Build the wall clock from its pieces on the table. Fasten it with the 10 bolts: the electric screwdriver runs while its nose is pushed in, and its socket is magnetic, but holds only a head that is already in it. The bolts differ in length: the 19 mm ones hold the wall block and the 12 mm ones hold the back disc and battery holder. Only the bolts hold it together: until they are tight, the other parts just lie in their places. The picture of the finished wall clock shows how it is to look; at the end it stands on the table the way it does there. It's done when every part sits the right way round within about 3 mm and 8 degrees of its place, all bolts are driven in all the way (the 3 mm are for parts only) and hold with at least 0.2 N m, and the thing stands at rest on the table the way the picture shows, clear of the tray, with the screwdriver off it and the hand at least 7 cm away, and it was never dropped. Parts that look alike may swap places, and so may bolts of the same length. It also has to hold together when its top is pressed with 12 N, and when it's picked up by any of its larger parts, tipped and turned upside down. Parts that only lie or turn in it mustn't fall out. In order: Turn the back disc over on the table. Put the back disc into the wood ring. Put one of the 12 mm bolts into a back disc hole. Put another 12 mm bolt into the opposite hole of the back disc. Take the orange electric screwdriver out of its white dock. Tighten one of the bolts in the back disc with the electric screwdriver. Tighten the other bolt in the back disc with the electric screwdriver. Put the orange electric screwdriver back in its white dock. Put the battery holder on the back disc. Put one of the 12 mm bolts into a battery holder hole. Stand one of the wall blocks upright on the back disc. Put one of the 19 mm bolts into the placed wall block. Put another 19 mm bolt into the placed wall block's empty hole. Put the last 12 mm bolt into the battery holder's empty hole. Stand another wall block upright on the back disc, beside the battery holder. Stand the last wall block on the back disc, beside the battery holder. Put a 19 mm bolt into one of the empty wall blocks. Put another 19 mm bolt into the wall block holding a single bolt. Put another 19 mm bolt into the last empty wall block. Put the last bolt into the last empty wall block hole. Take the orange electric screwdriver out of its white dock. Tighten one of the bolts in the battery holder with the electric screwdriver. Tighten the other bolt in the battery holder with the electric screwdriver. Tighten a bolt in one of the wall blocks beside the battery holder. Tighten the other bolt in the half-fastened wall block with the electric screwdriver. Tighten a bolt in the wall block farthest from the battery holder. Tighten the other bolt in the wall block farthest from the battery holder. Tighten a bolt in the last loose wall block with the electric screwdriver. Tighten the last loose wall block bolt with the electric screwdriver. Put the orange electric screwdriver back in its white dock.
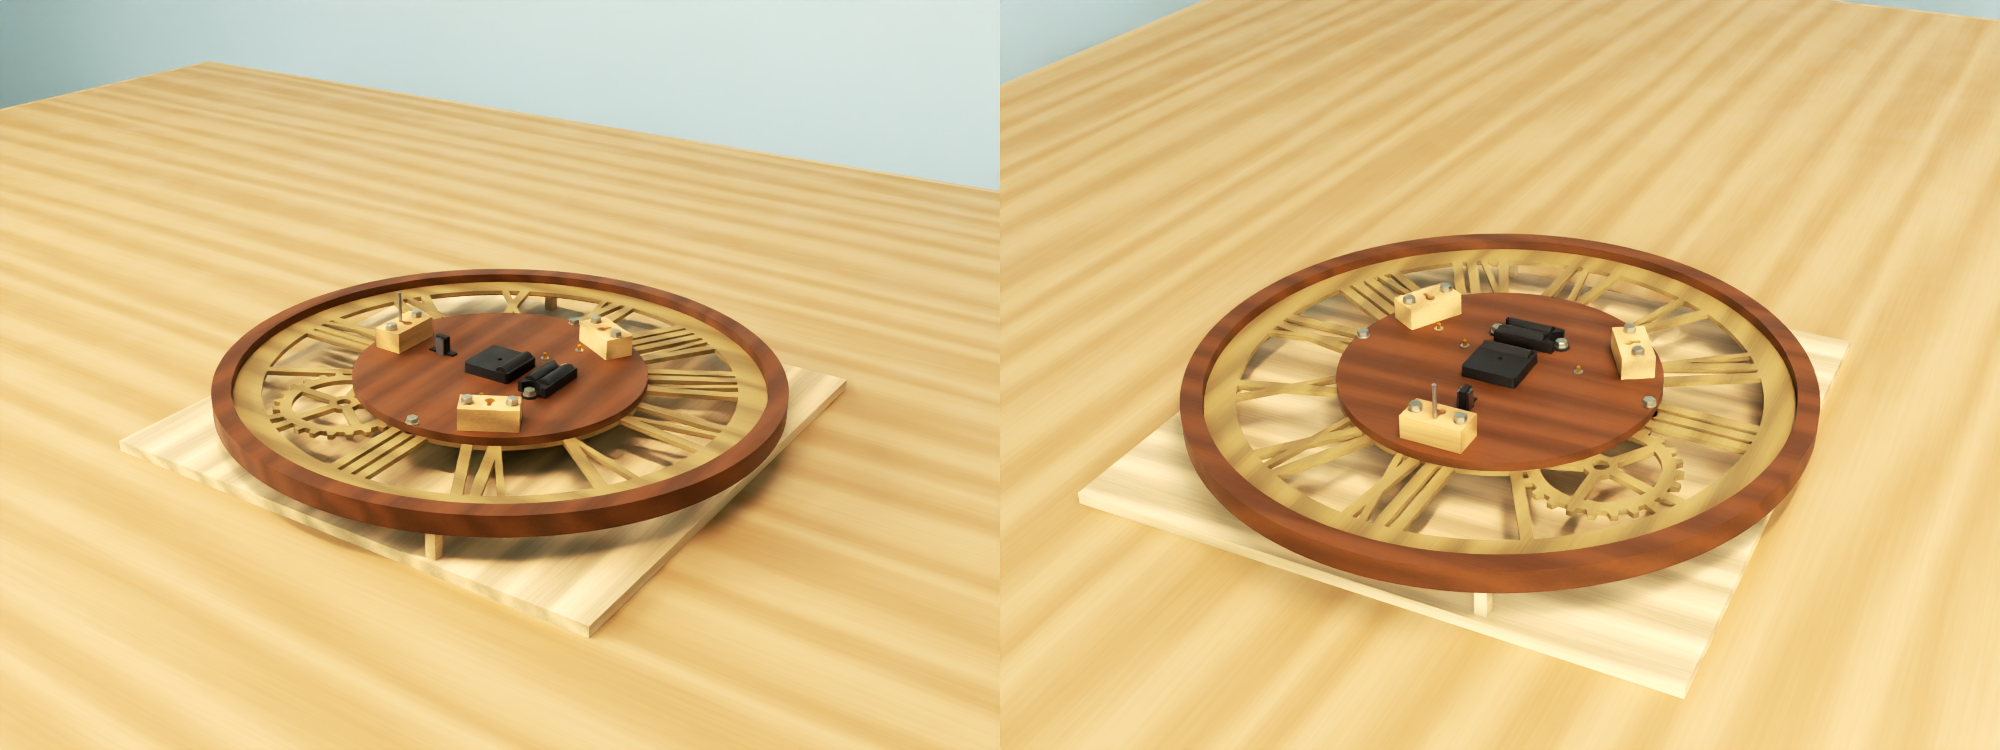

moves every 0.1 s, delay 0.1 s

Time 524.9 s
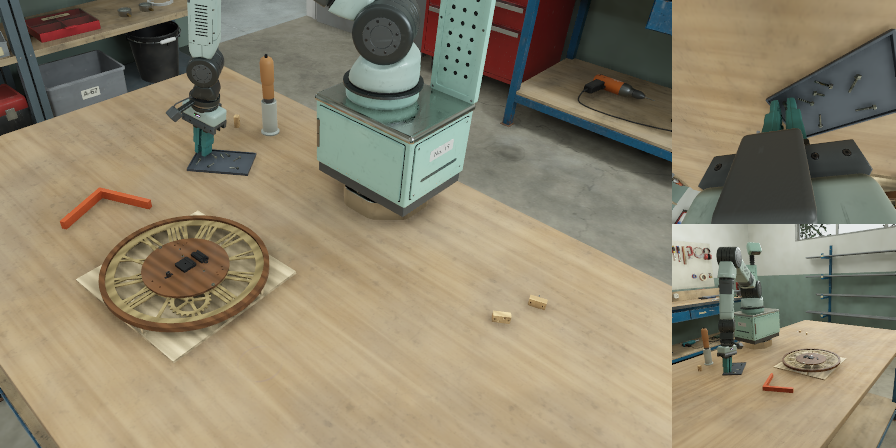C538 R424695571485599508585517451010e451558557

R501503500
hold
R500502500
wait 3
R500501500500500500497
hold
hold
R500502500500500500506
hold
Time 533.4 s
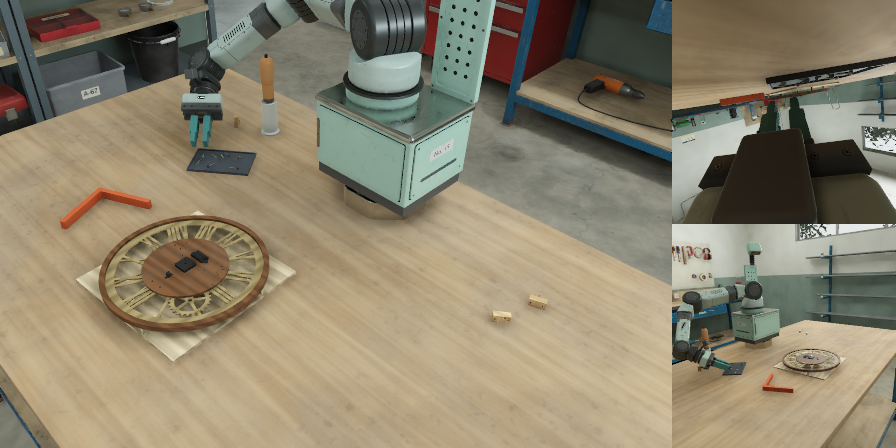C538 R423688568502545411600500502018e488614619

hold
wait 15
R500500499500500500493
hold
R501501500500499501500
R502502500501499503500
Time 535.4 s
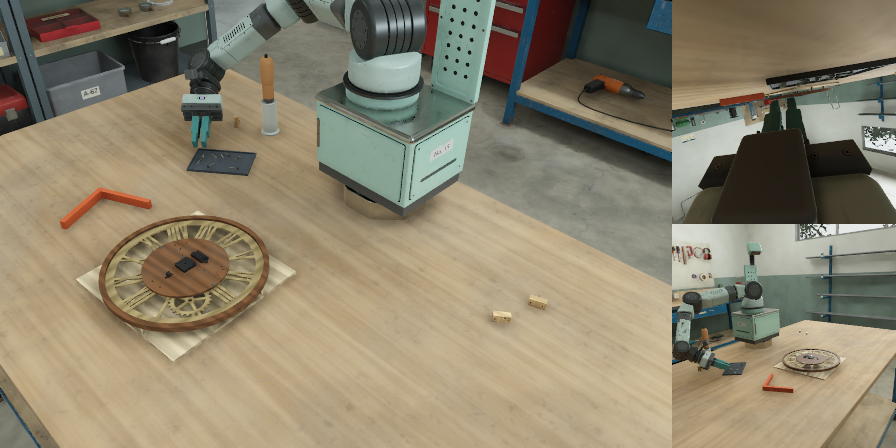C538 R423688568502545411600500502011e488614618

R502503500501499505500
R502503500500499506500
R502504500500499506500
R502505500500498506500
R502505499500498506500
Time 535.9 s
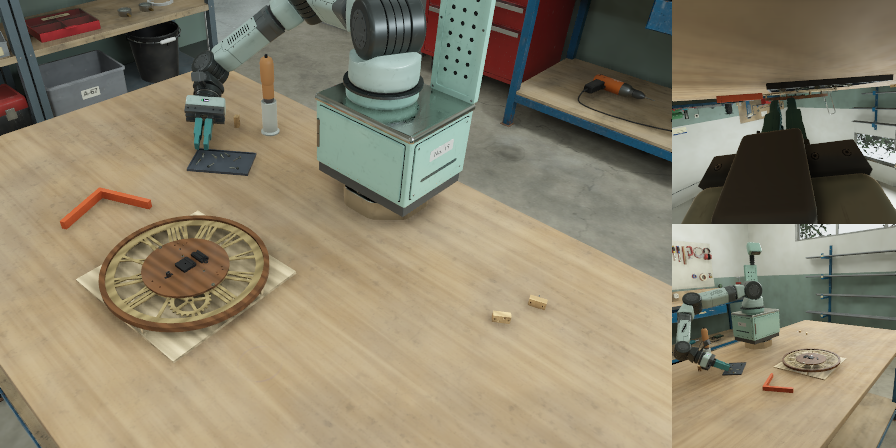C538 R424690568499546411599510504011e491615619

R502504499499499505500
R502504500499499504500
R501505500e503508500
R500505500
R500504501
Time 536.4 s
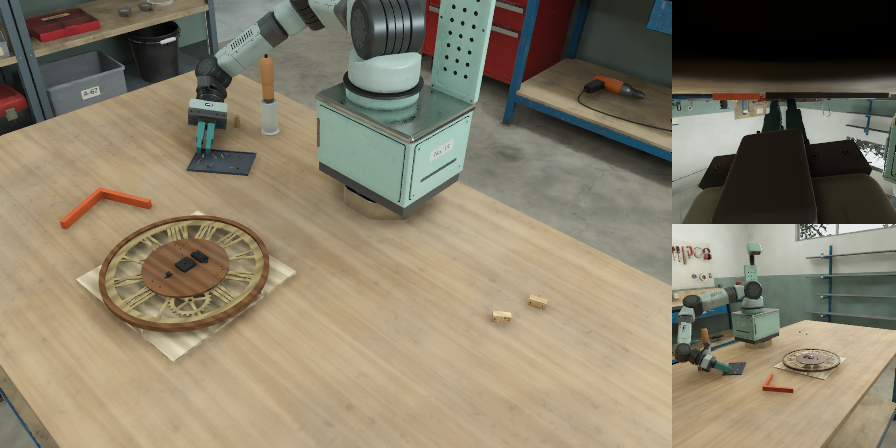C538 R425693568498545410598517506011e493619620

R500503500
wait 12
R500501500
R500500499501499500500
R500500499501496500500
R500499498500494500500
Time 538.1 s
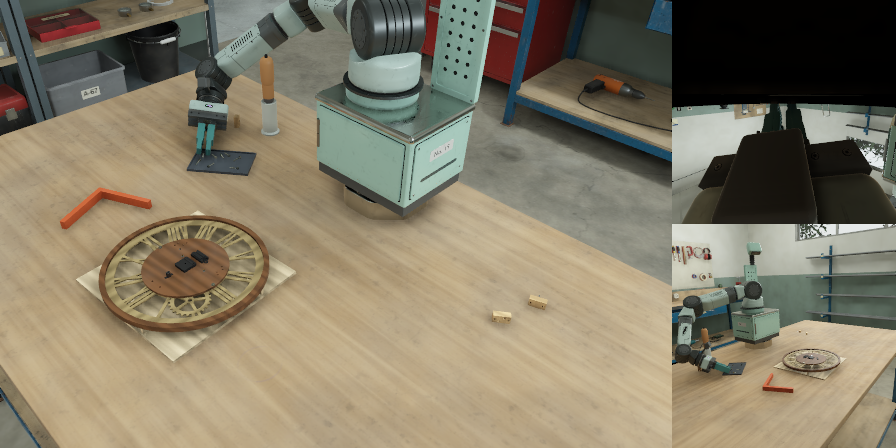C538 R425693568498545410598517507011e492620619

R500499498500493500500
R500500498500493500500
R500501499
R500502499500498500500
hold
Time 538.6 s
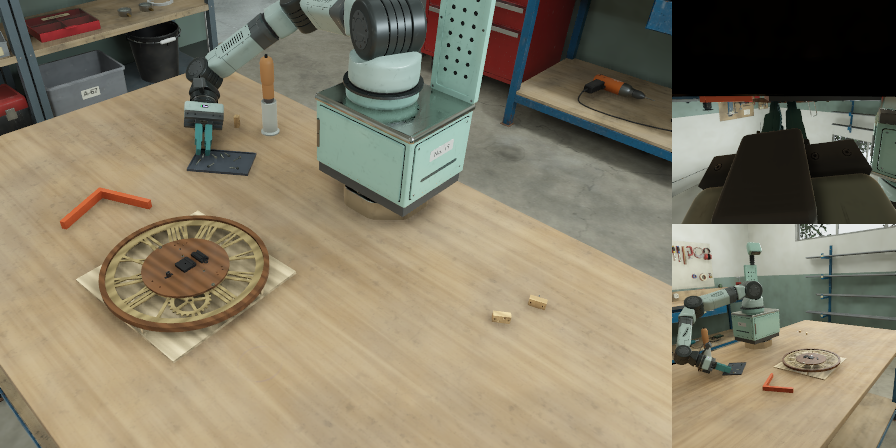C538 R425693567508545411597517518011e487620617

hold
hold
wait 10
R499500500500502500500
R499500501500505500500
R500499502500507500500
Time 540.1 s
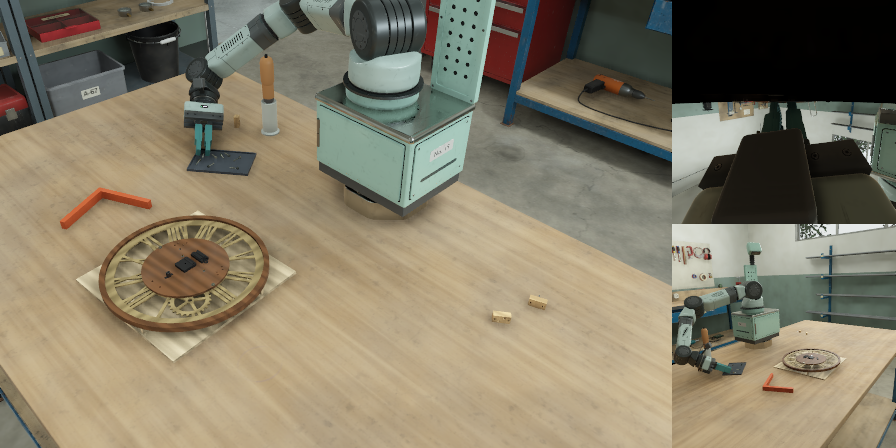C538 R425693567508545411597517517011e487620617

R500499503500507501500
R500500503500506501500
R500501502500504500500
R500501500
R500501500
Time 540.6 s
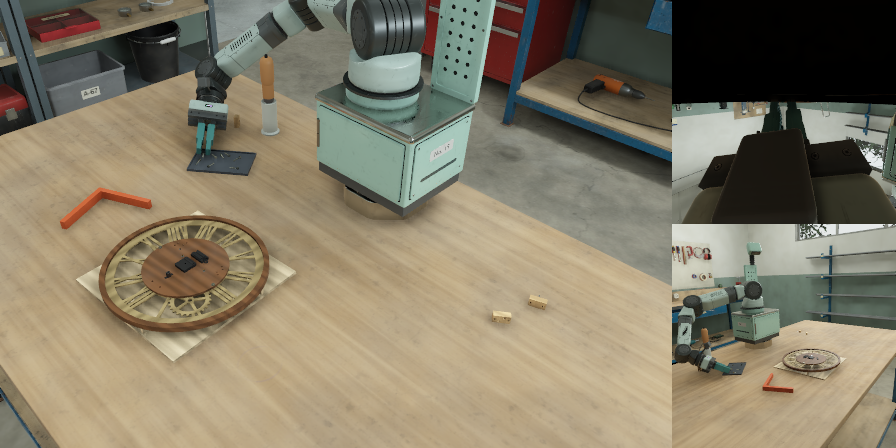C538 R425693568498545411598517507011e492619619

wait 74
R500501500501500500489
hold
R500501500500500500500
hold
hold
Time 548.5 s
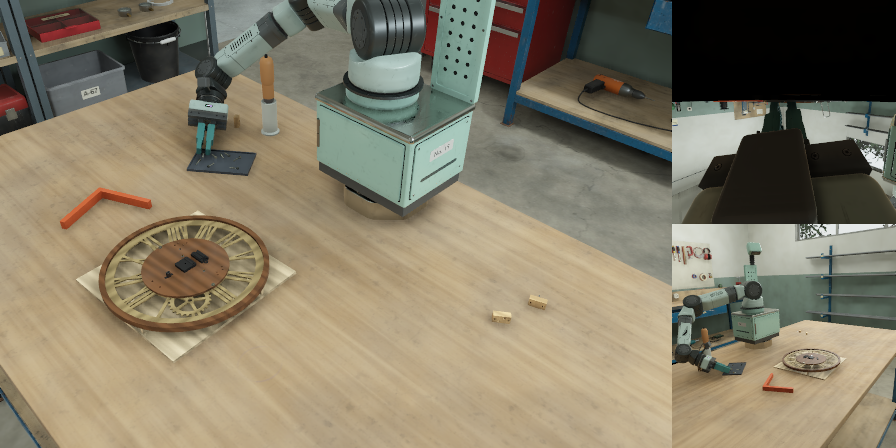C538 R425693568498545411598517507011e492619619

hold
hold
R500500500
R500499500
R500495499
R500490497e503494502
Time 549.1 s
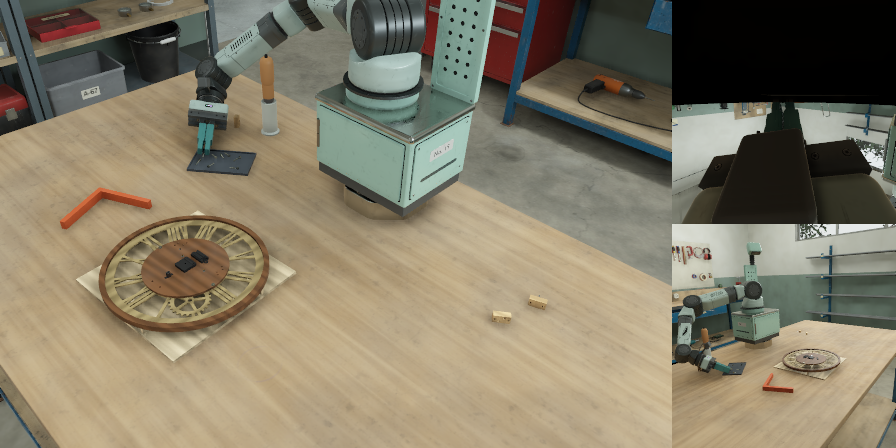C538 R425693568498545411598517507006e492619619

R500486492502498498500
R499484487504496496500
R499486481506494495500
R501490477506493494500
R502494472508491493500e476481489
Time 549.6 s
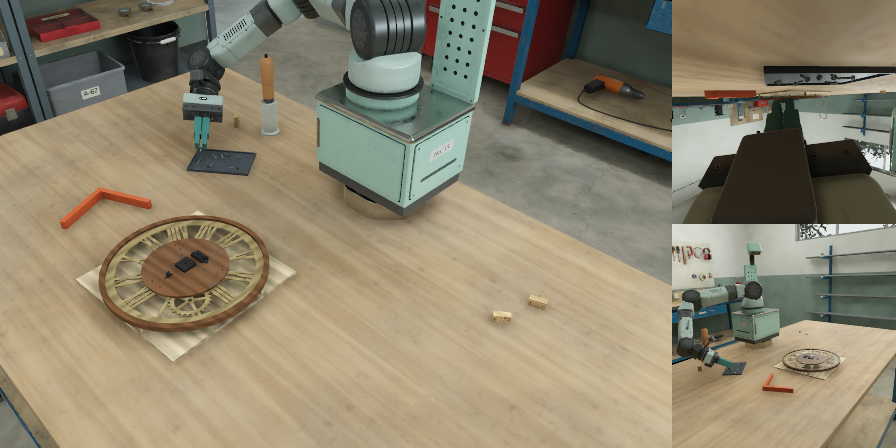C538 R425686563505550413599512513006e488610619

R502498470509491492500
R503500468511491492500
R504502470512490493500
R504503470512490494500
R505504470513490494500
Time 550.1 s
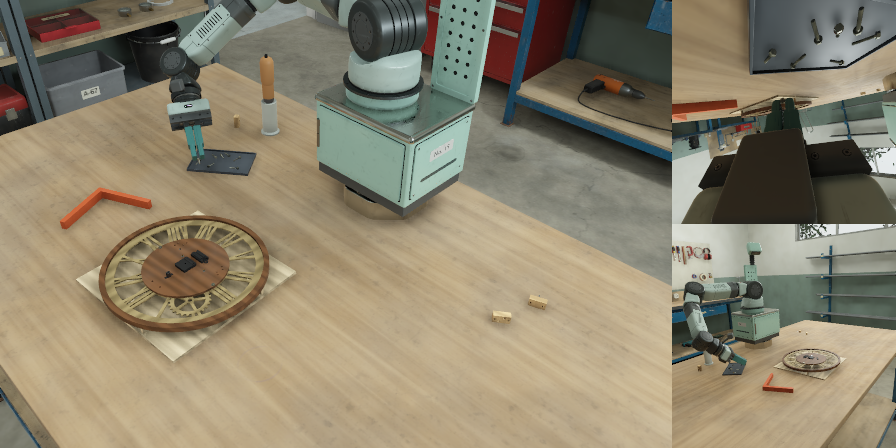C538 R427685546527563427595494530006e473599610

R506504471514490495500e469481470
R507504473514490496500
R507503474514491497500
R507502474515491499500
R507502475515490500500
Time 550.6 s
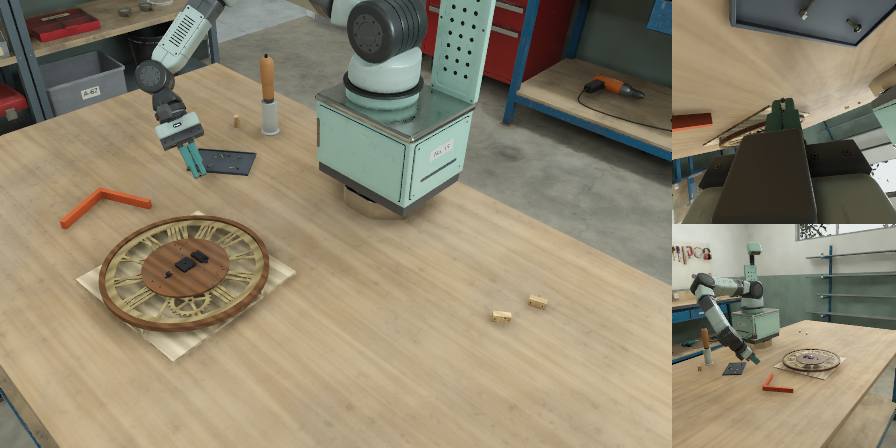C538 R431688531544576451587477543006e457589592

R506501476515490501500e478482459
R505500477515491502500
R505499477514491504500
R505498476514491505500
R503498476514491506500
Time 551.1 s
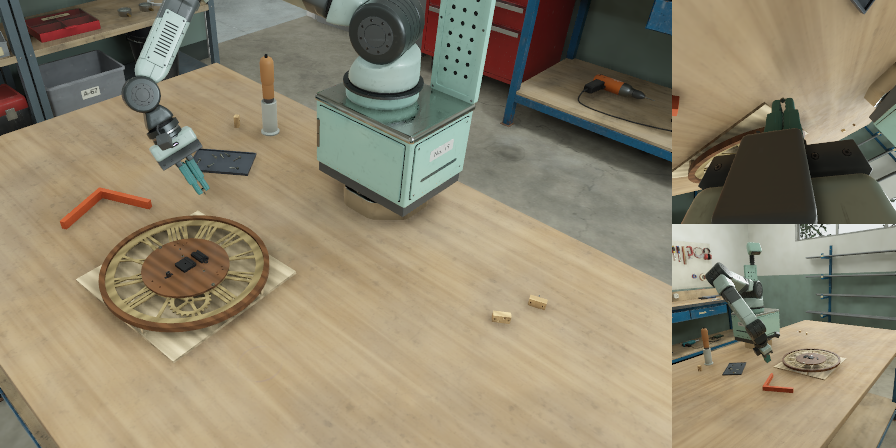C538 R435688518547587483580467550006e446578569

R502496474513491508500
R503494474512491509500e497481451
R502492473511491510500
R502491470510491511500
R502491466508491513500
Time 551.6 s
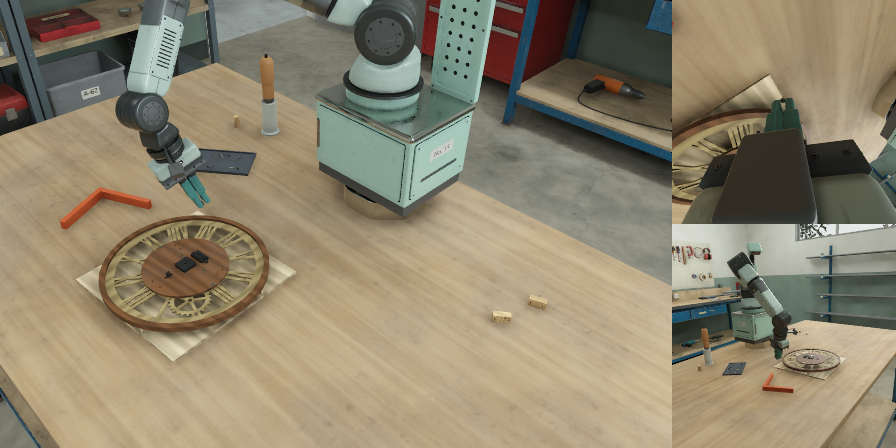C538 R437685504533594511576467555006e444567541

R503491464506491514500e512482452
R504489462505491514500
R505489462503491514500
R508490458501491515500
R512493456499491515500e523488456
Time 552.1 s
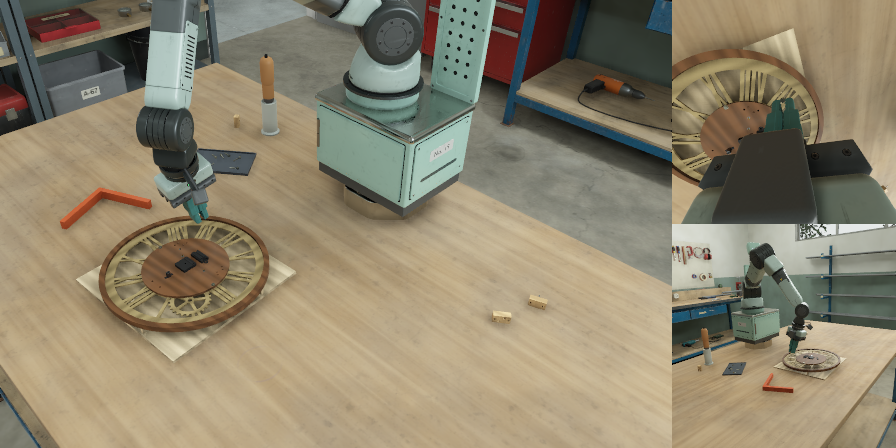C538 R439680484505597525573480565006e452557515

R513499458498492513500
R512507464497494510500
R510513473497495507500
R506516485498497504500
R504514492499499502500
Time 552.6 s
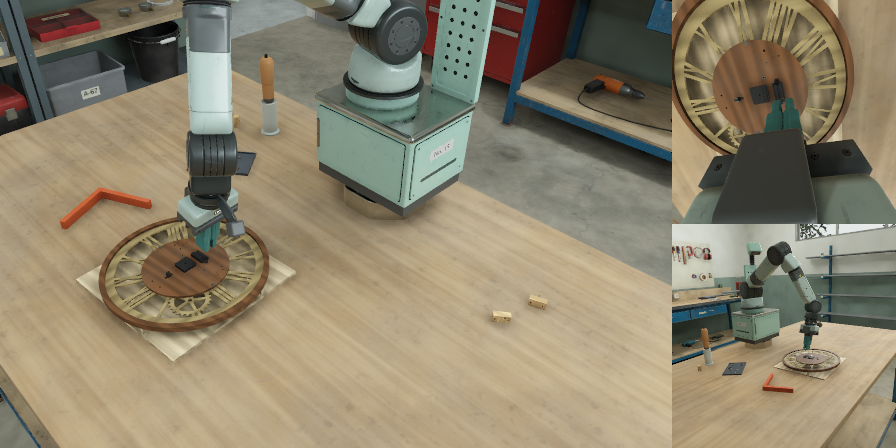C538 R445681464481596520566498575006e463555494

R501508497
R500503500
hold
hold
hold
hold
